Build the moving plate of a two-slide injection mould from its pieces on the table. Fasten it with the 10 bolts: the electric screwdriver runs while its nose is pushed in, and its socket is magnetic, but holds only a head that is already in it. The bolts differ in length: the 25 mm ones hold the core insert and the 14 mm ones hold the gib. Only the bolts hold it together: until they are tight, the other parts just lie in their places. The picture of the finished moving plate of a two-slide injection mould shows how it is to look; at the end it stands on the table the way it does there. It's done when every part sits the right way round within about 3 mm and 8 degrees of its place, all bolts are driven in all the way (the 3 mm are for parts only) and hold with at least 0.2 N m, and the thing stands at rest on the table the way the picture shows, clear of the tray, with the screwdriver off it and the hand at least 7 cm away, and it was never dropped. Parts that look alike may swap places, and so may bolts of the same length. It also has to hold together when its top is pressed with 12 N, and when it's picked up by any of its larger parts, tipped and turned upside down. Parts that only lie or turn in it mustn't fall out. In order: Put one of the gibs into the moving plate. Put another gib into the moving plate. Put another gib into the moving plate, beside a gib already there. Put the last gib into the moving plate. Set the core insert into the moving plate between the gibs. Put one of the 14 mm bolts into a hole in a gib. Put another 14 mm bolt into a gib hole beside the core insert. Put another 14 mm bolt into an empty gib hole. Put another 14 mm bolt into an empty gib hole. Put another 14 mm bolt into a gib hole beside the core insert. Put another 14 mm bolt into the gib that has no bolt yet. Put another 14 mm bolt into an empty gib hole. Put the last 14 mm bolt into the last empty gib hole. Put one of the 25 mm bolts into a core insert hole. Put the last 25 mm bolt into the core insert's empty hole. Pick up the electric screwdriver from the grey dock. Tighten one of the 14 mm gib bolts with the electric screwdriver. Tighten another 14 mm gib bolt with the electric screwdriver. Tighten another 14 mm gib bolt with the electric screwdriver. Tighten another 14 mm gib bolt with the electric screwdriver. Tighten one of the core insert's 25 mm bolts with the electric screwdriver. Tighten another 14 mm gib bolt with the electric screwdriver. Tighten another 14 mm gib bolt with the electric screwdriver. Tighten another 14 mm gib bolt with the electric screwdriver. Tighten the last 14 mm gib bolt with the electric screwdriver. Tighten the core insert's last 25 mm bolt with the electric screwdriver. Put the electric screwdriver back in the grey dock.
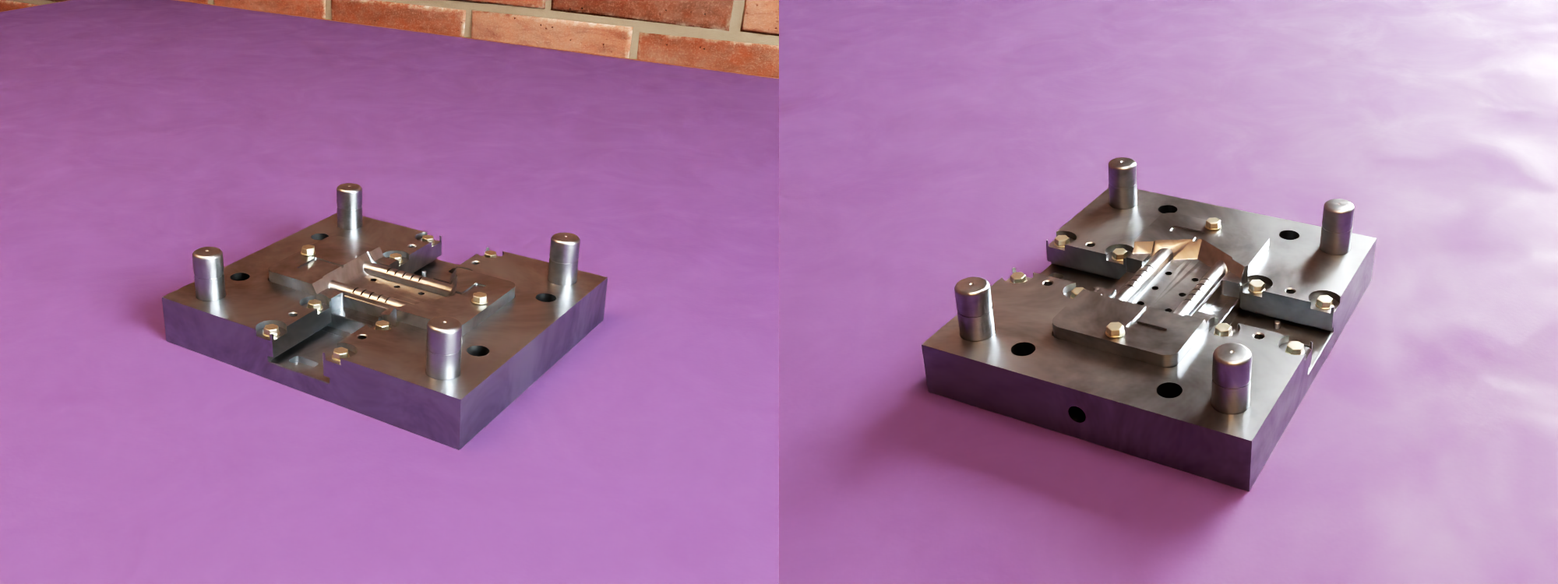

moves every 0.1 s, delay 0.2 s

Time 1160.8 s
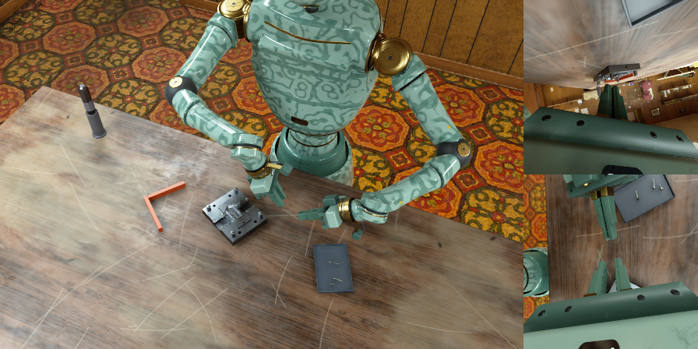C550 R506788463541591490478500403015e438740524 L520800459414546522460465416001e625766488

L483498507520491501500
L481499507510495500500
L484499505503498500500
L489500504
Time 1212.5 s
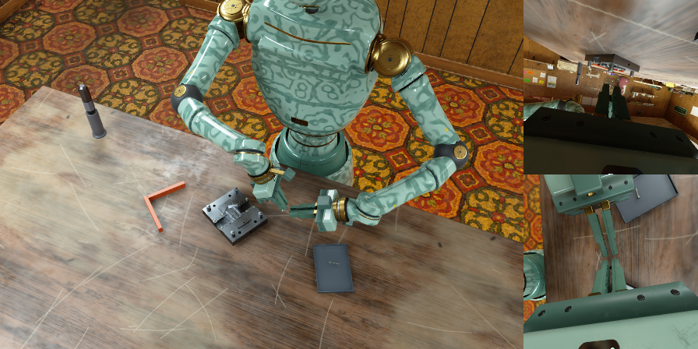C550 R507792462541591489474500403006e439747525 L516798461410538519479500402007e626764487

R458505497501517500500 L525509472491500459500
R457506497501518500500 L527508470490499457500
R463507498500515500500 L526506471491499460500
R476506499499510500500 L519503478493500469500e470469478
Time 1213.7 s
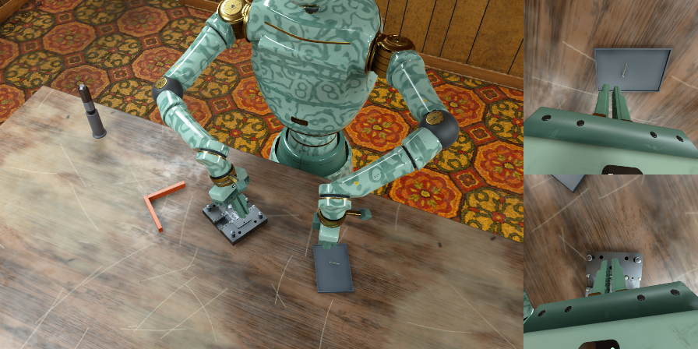C550 R480799460534591476440501420006e425750536 L540803437505600500480501402007e595716464

L506513496498500491500e476506501
L502511500
L500506501
hold
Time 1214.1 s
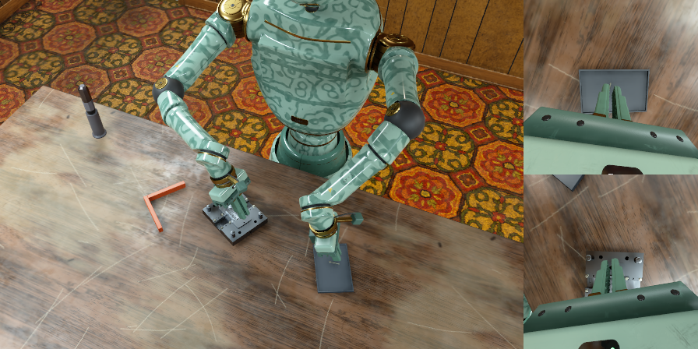C550 R480801460535591476440501420006e426751536 L546806431533594494481500402007e575712465

L500501501
hold
hold
hold
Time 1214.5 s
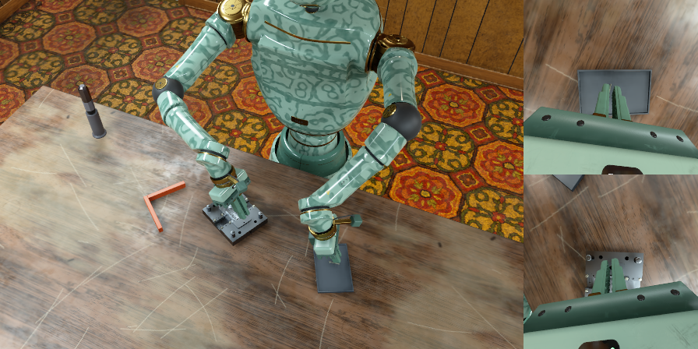C550 R480800460534591476440501420006e425751536 L546807431533594493481500402007e575713465

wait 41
R500500500 L500501501
R500501500 L500503501
R500502500 L501506500500501499500
R500504501 L501509500
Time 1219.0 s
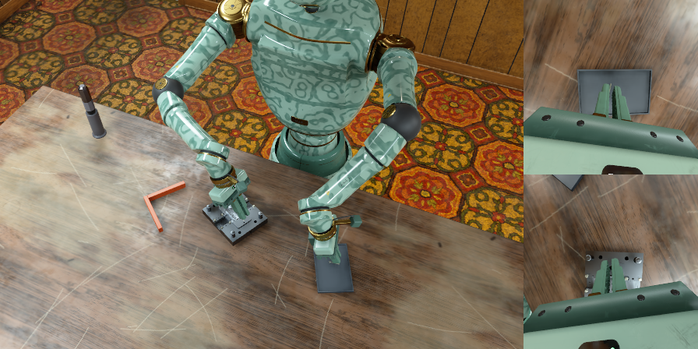C550 R480801460535591476440501420006e426751536 L546808431533594493481500402007e575713465

R500505501 L501510500e501510498
R500504500 L500508500
R500502500 L501506500
R500500500 L500503500
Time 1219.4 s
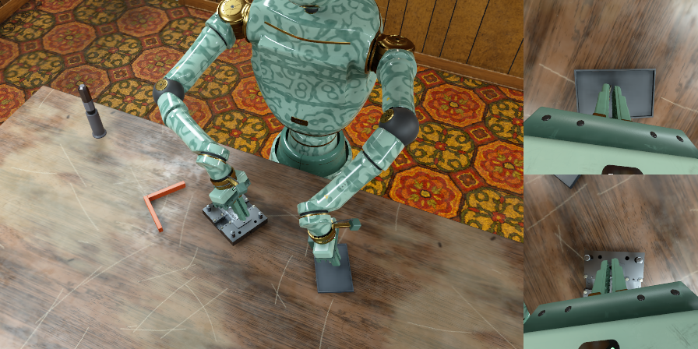C550 R480803460535591476440501420006e426752536 L546812431534594493480500402007e574716465

R500501501
L500500501
hold
hold
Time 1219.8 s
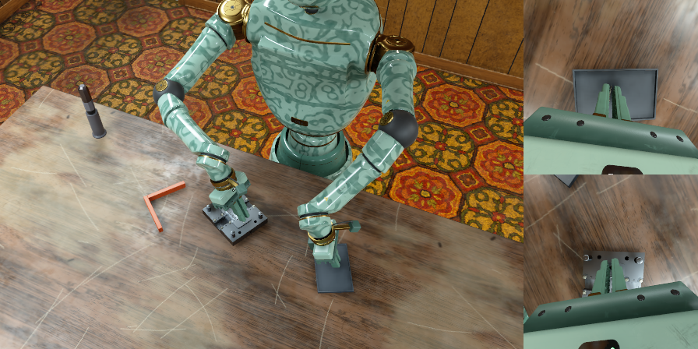C550 R480803460535591476440501420006e426753536 L546813431534594493480500402007e574718464

L500500500500500500493
hold
R500500500
hold
L501500501
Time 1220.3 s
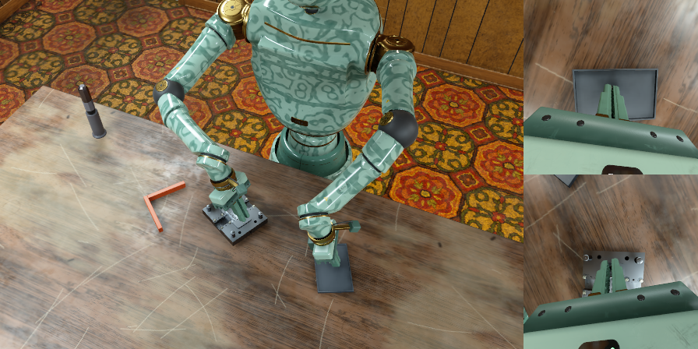C550 R480803460535591476440501420006e426753536 L546813430534594493480500402002e574718464

hold
hold
R500501500
L500500500
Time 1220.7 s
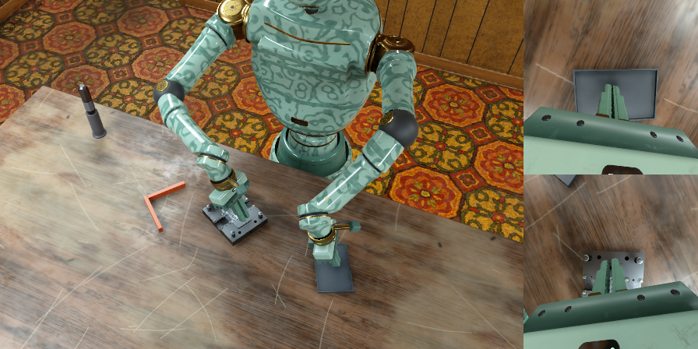C550 R480803460535591476440501420006e426753536 L546813431534594493480500402001e575717464

hold
hold
R500500501
hold
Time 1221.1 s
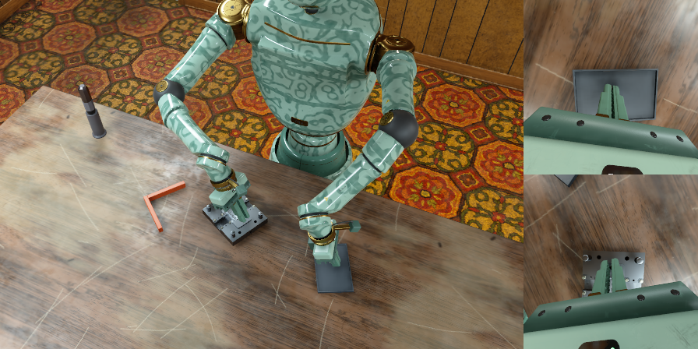C550 R480804460535591476440501420006e426753536 L546813431534594493480500402001e574718464

hold
hold
hold
hold
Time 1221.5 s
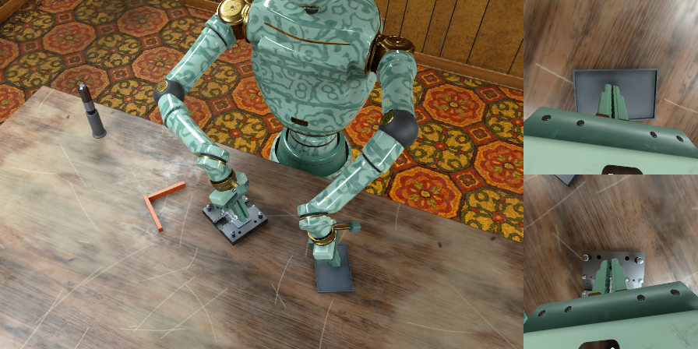C550 R480804460535591476440501420006e426753537 L546813431534594493480500402001e574718464

hold
hold
hold
hold
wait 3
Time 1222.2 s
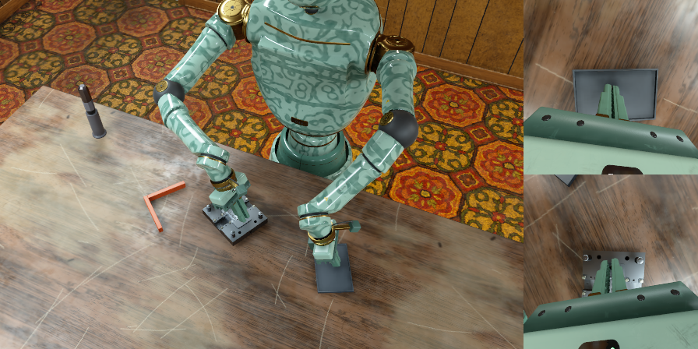C550 R480804460535591476440501420006e426753537 L546813431534594493480500402001e574718464

hold
hold
hold
hold
hold
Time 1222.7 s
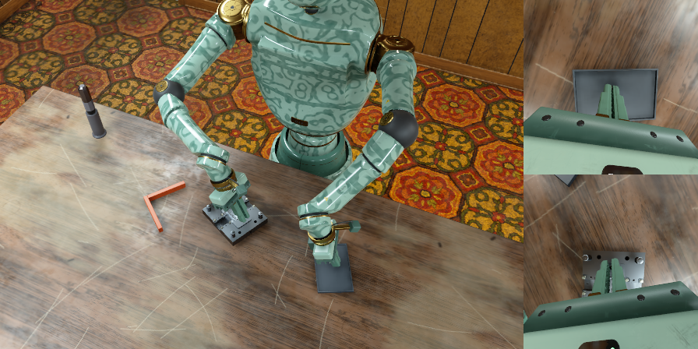C550 R480804460535591476440501420006e426753537 L546813431534594493480500402001e574718464

hold
hold
hold
hold
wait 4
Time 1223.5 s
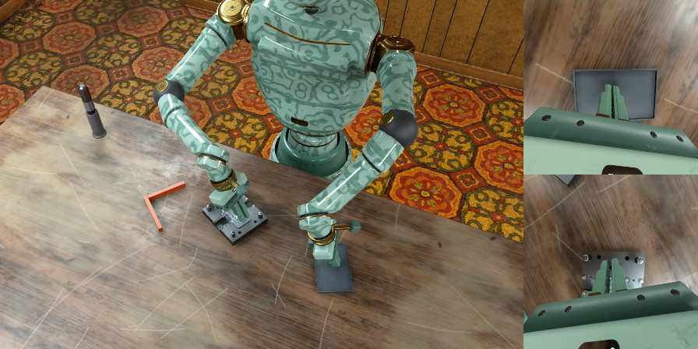C550 R480804460535591476440501420006e426753537 L546813431534594493480500402001e574718464

hold
hold
hold
hold
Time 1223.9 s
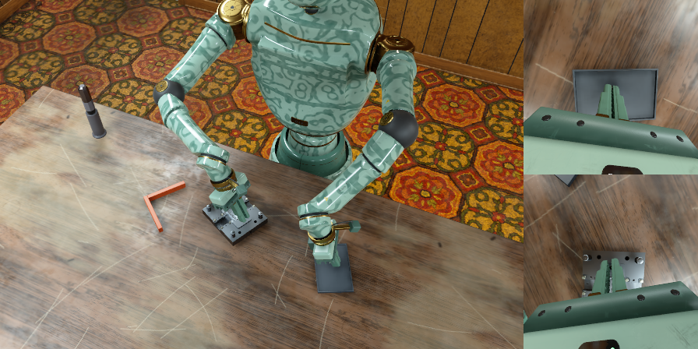C550 R480804460535591476440501420006e426753537 L546813431534594493480500402001e574718464

hold
hold
hold
hold
hold
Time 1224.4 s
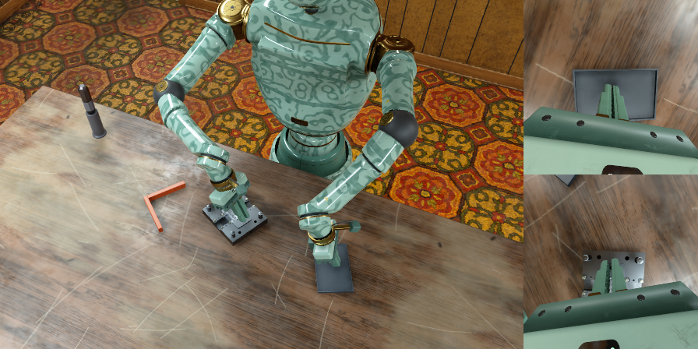C550 R480804460535591476440501420006e426753537 L546813431534594493480500402001e574718464

R501500500
R501501500 L500497501
R500503500 L500492501
R500504501 L500482501500500501500
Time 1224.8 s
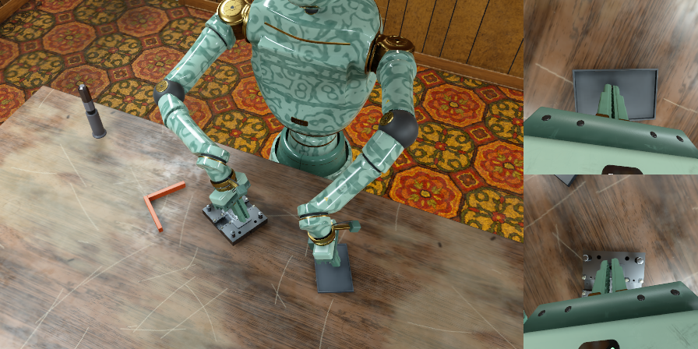C550 R480804460534591476440501420006e426753536 L546813431534594493480500402001e575717464

R500504501 L498475503500500503500
R500504501 L492475509502500511500
R500504500 L485480517505500521500
R500504500 L478489526508500533500
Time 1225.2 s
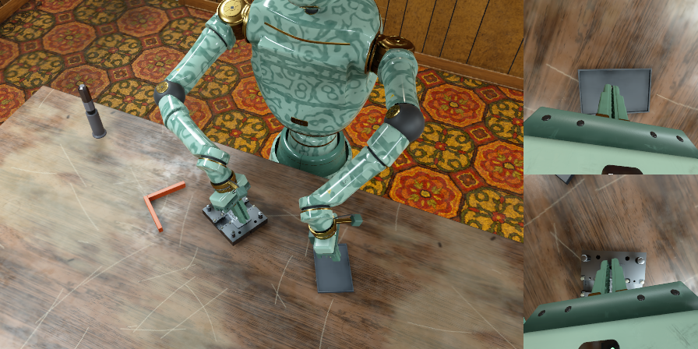C550 R480806460535591476440501420006e426754537 L545806431530595493480499402001e577713465

R500503500 L472496532510500541500
L469497535511500545500
R500500500500500500515 L468495535511501547500e562539512
R500499500500500500505 L468493535511501547500
